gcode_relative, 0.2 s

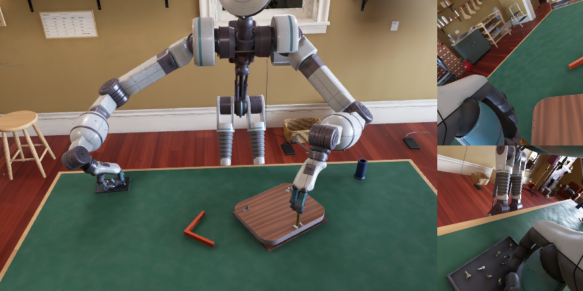R 483 -616 762, -3 2 -100, -46 89 3, 0, tips 24 48 134, 28 69 136, 9 54 92. L 809 144 918, 1 -3 -100, -88 48 -2, 23, tips 21 -36 153, 33 -79 154, 9 -80 154. Base. Camera 1793 -144 1795, -85 0 -53, 2 100 -3

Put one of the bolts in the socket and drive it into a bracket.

T1 M100 (thumb) -0.1 3.9 -1.7
T1 M100 (index) 0.3 -2.8 -2.4
T1 M100 (middle) 0.0 -1.5 -3.3
T2 G91 G1 X0.0 Y0.0 Z0.0 A0.0 B0.0 C0.0 S7.9
